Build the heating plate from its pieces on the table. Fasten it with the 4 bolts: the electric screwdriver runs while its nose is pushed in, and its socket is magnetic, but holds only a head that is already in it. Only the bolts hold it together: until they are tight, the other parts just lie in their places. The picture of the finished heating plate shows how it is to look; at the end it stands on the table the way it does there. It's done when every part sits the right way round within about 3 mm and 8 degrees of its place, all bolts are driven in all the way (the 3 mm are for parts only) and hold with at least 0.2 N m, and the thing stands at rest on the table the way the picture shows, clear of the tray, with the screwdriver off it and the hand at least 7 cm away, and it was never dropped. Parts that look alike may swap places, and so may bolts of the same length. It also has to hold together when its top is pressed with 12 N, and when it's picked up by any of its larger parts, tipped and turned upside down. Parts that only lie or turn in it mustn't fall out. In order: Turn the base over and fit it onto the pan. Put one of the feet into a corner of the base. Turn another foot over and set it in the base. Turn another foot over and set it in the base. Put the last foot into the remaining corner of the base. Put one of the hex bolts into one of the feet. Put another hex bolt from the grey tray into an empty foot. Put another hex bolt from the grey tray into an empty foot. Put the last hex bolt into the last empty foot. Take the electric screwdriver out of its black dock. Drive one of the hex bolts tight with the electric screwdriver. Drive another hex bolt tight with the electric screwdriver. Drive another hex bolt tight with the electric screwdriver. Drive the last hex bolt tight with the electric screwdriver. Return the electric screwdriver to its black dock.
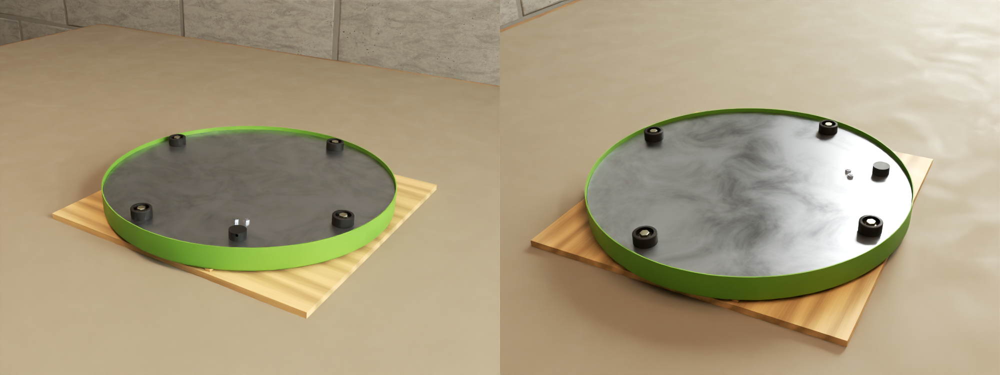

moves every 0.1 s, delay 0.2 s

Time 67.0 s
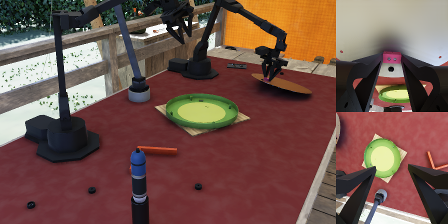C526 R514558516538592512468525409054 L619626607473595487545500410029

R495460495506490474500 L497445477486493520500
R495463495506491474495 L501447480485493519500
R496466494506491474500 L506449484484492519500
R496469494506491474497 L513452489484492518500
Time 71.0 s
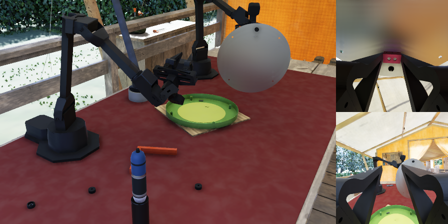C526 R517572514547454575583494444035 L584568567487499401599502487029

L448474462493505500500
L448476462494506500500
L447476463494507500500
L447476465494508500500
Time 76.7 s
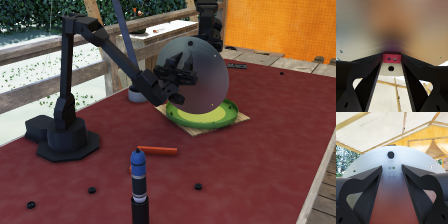C526 R517572514547454575583494444035 L519571525449499414586502449029

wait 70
L498474503
L498480503495501502500
L500486503496500503500
L504492503
L507498502496499503500
L508499502
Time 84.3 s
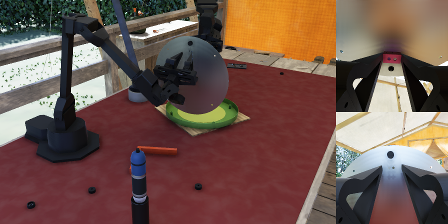C526 R517572514547454575583494444035 L519573525449498414586502449029

L509498501495499503500
L507496501
L505494501
L502492501
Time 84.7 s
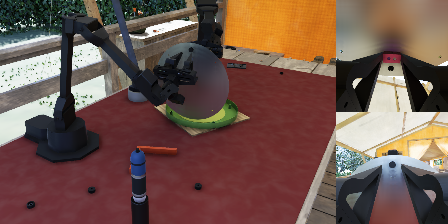C526 R517572514547454575583494444035 L521579525449498414586503449029

L502490501
L502488501
L502486501496500502500
L502487501
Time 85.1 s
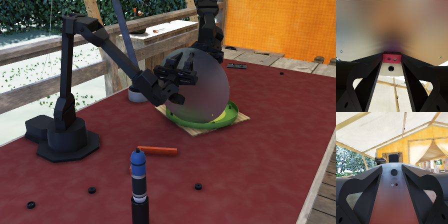C526 R517572514547454575583494444035 L521582525449497414586503449029

L502488501
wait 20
R500493500
hold
hold
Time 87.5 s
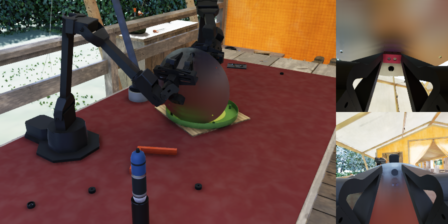C526 R518572514547454575583494444035 L521582525450496414586504449029

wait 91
R500493501
R501494502
R503494505
R506495508
R508495511
R509495512
R508494511
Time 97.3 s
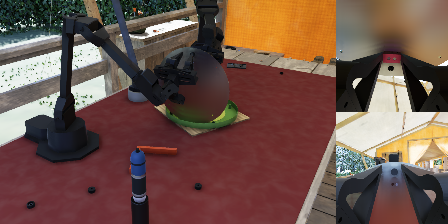C526 R519572515548454575583494444035 L521582525450496414586504449029

R508494510
R507494509
R507493508
R505493506
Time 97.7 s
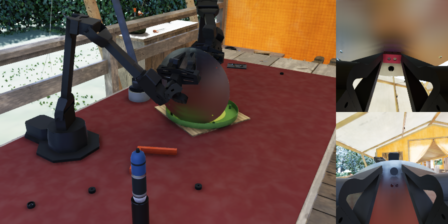C526 R521573518547454575583494444035 L521582525450496414586504449029

R504492505
hold
hold
hold
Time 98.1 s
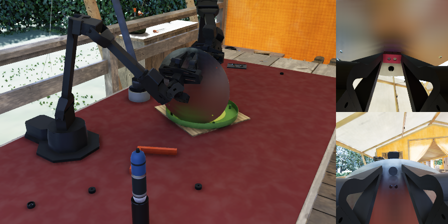C526 R522573520548454575583494444035 L521582525450496414586504449029

R501493501500500497465
hold
hold
hold
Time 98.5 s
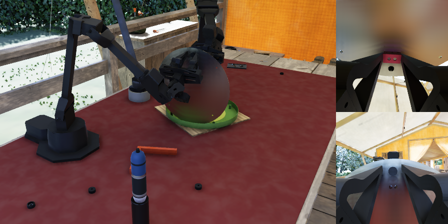C526 R523573520548454575583494444025 L521582525450496414586504449029

hold
hold
hold
hold
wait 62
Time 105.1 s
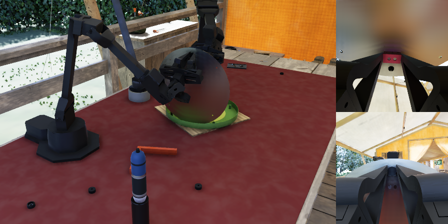C526 R523573520548454575583494444016 L521582525450496414586504449029

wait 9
L500488501498500500516
hold
hold
hold
hold
L500482504496500500500
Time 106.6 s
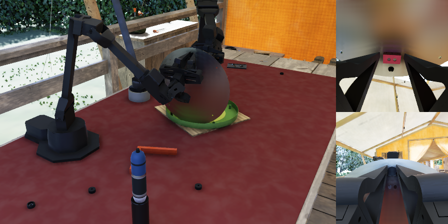C526 R523573520548454575583494444016 L521582525450496414586504450045

L501476508495500500500
L505475514
L509476521
R499489505 L517479528495501499500
R500485510498499497500 L525486535497501497500
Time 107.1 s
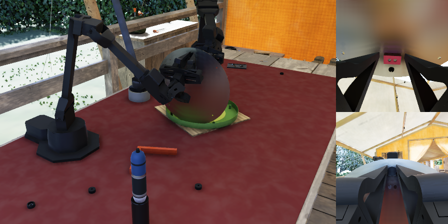C526 R523573520548454575583494444016 L521582526449497414586504449045

R504483520494499499500 L533490541498504494500
R509481530490498501500 L539494547498507490500
R515482540486498504500 L544497551499510487500
R520483547483499505500 L548500553499512484503
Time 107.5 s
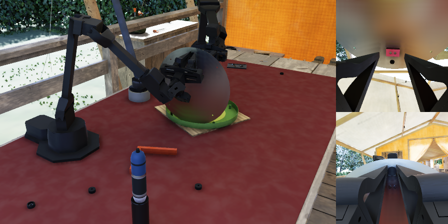C526 R524573523548457576583494444016 L528583536447499415585501447045

R524489552482499507500 L549503554500513482500
R527497553481499509500 L550505555500514480496
R527502552481499509500 L550505555499514479500
R527506551481500509500 L550504554499515479496
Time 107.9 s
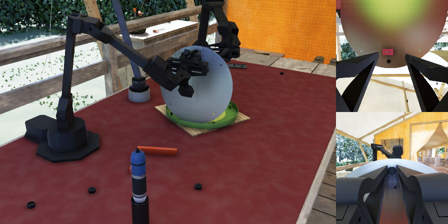C526 R531575537551479583584494447016 L543587551437510423576489437048

R525510548480500508500 L550506552499515479500
R524513545480500509500 L550509550500515479500
R522517540480500509500 L551509550500515479500
R520520536480500509500 L552511550501515480500
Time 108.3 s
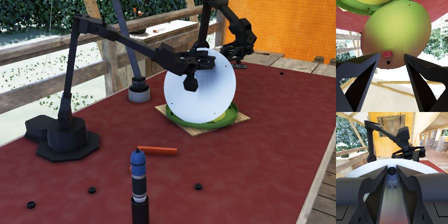C526 R539582552551505586586494449016 L559593568430526434562476425044

R518523532480500508500 L552513551501515480503
R517525529480499508500 L552512552501514480500
R517526526480499507500 L552512553501514480495
R516527524481499507500 L552511552502514480500
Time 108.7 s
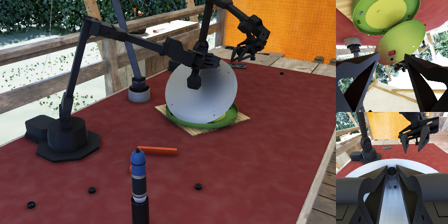C526 R545593563548531582587496451016 L574598584427542446543467416047

R515527522481499506500 L552511552502514480500
R513527520482499505500 L552511551502514480500
R511525518483498505500 L552511551502514480500
R510522515485498505500 L552510551502514480500
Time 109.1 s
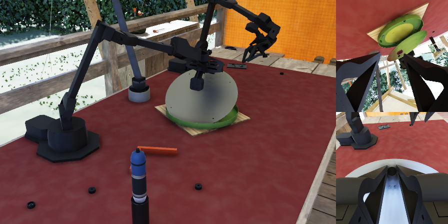C526 R548608570541554573588498452016 L590604600430558459522462410042

R509518512486498504500 L552510551502514480500
R508515510487498504500 L552510551502514480503
R507512509489499504500 L552511551502513480500
R506510508490499503500 L553511551503513480496
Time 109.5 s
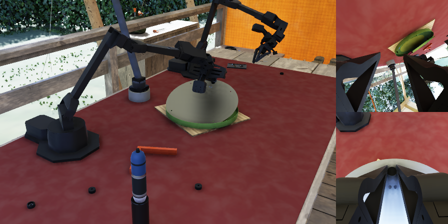C526 R550620574534571562589498454016 L605609616437572471499462407042

R506508506491499503500 L553511551503513480500
R505506506491499502500 L553511551503513479500
R505504505492499502500 L553510552502514479500
R504503504493499502500 L553510553502514479500
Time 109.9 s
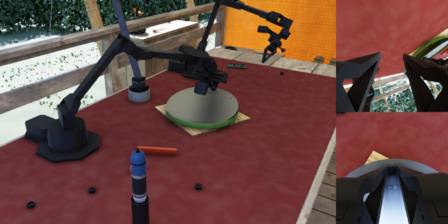C526 R551629576528580553589499455016 L620614632449584482478467408040

R504501503494499501500 L554510553502513479500
R504499502495499501500 L554510554503513479500
R504496501 L555510554503513479500
R503493501498500499500 L554509554503513479500
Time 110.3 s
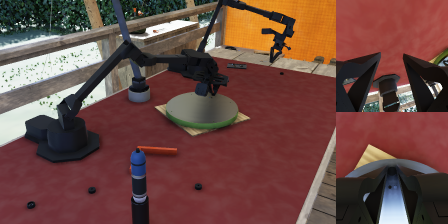C526 R551635577523586546590500456016 L635619648465593491457475413040

L554509553503513479500
L553509552502513479500
L547513547502512481500
L538518542502510485500
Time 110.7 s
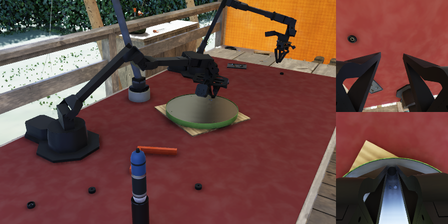C526 R551637577522588543590500456016 L650624664483599497441488420040

L527522532502507489500
L517524522501504492500
L509522514
L504519508
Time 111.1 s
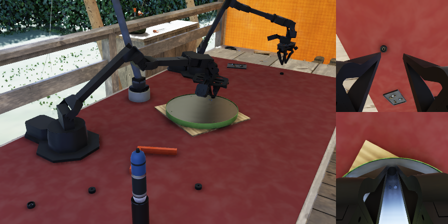C526 R551637577522588543590500456016 L661632676497600500431499427040

L502513506
L502507504
L502502503
hold
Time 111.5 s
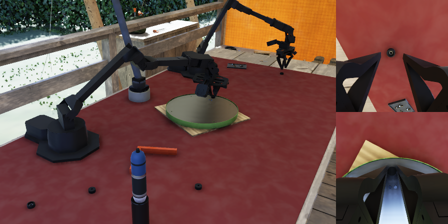C526 R551637577522588543590500456016 L662638679500600500431500428040

hold
hold
hold
hold
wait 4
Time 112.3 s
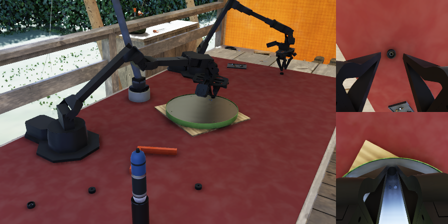C526 R551637577522588543590500456016 L662640679500600500431500428040

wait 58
R504485500501500498520
hold
hold
R505486501
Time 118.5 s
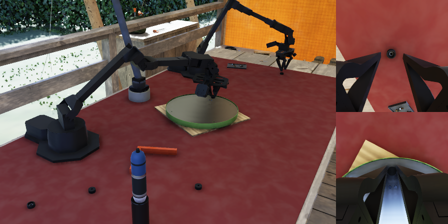C526 R551637577521588542590500456024 L662640679499600500431500428040

hold
hold
hold
hold
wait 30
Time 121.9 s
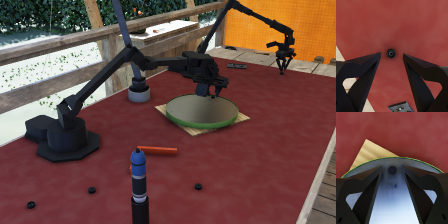C526 R551637577521588542590500456036 L662640679499600500431500428040

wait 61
L504494501
L504496501
L504499502
L503503502
L502506503
L501507503
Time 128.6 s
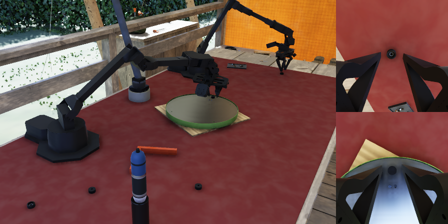C526 R551637577521588542590500456036 L662641679500600500431500428040

L501505504
L502503504
hold
L502499503
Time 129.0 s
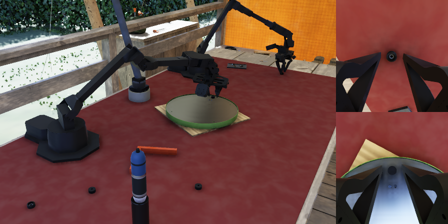C526 R551637577521588542590500456036 L662644679500600500431500428040

hold
L501497502500500499497
hold
L502496502500500499497
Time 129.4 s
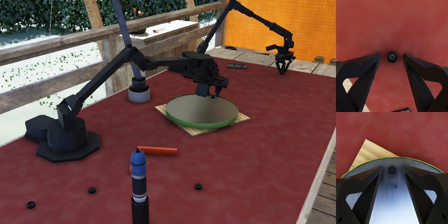C526 R551637577521588542590500456036 L662645680500600500431500428038

L502496502
L502496502500500499497
hold
L502495502500500499497
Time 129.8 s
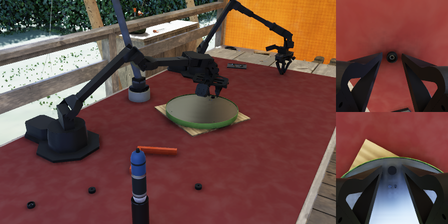C526 R551637577521588542590500456036 L662645680500600500431500428032

hold
L502495502500500499497
hold
L503495502500500498497
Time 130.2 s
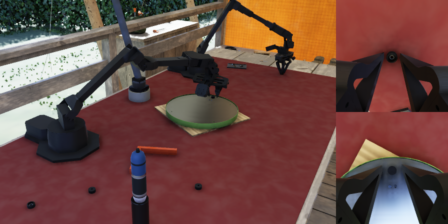C526 R551637577521588542590500456036 L662645680499600500431500428026

hold
L503495502500500498497
hold
L502495502500500499497
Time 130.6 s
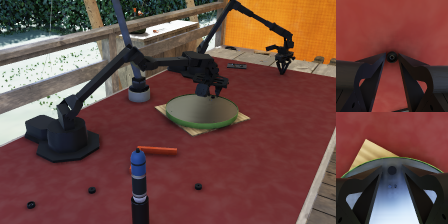C526 R551637577521588542590500456036 L662645680500600500431500428020

hold
L502495502500500499497
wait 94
R505481502 L504492502500500498500
R505470502503500496500 L507482502500500496500
R506459502503501495500 L509472501500500495500
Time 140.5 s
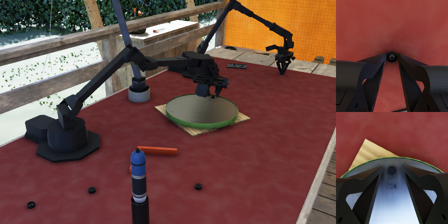C526 R551637577521588542590500456036 L662645680499600500431500428019

R505453500 L509463499500501494500
R503448494503502496500 L507457495500502494500
R496449484501504498500 L499456488500505495500
R489455470499506502504 L490460478500509496500
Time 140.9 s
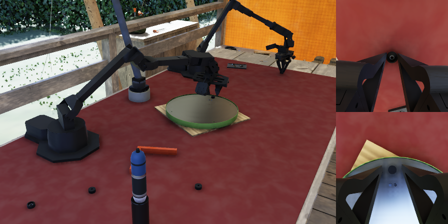C526 R550634576520589542590501456036 L662641680499600500431500428019

R479466456497509506500 L480465464500514496500
R472474448496511508500 L470472454500519497500
R468477443495513509500 L464477447500522497500
R465478443495514508497 L461480444500523497500
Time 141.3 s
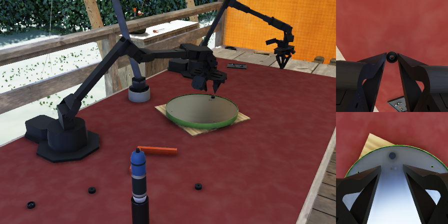C526 R544629566515592537586506450040 L656634672500600500423500436019

R463480443496514508500 L460482443499523496500
R462482442496514507500 L459483443499523496500
R462484441496515506500 L459483443499524497500
R462485440496516505500 L459484442499524497500
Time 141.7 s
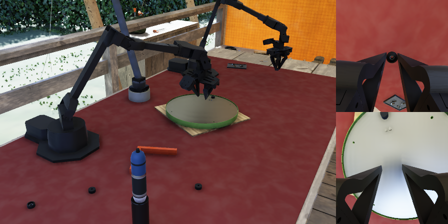C526 R532629548507596528577513437037 L643632655500600501410500457019

R462486440496516505500 L459484442499524497500
R462487441496517505505 L459484442499523497500
R462488441497517504500 L458483443499523497500
R462489441497518504500 L458482443498523498500
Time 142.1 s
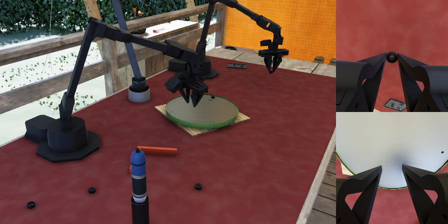C526 R519628530502598522564515424037 L630630637500600501402500481019

R462490441497519503497 L459480441498524497500
R462491441497520503500 L460480439497524497500
R462492441497522502500 L459482437498524497500
R463493441497523502500 L460484437498524498500
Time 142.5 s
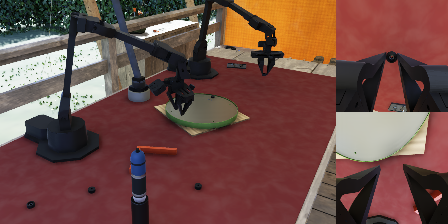C526 R506628512499598518546516413039 L616628620500600501400500505019

R463493441497524501500 L459486438498524498500
R464494442497524501500 L459488439499524499500
R464494443497525500500 L458486440498523499500
R465495445497526500504 L458485440498523499500
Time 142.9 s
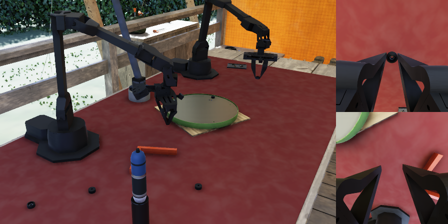C526 R494628493498599515522515404039 L603625602500600501405500530019

R466495446497526499500 L457484440498523499500
R468495448497526499500 L457485440498523499500
R469496450498526499500 L457485440498524499500
R470496452498527499500 L457486441497524499500
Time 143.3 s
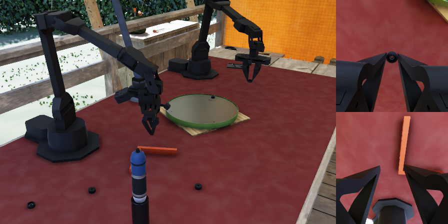C526 R483628477500599512495512401043 L590623584500600501415500553019

R471496454497527499500 L457486442497523499500
R472495455497527498500 L459488445497521499500
R472495455497526498503 L463494452498518499500
R472495454497526498500 L470501462498514500500
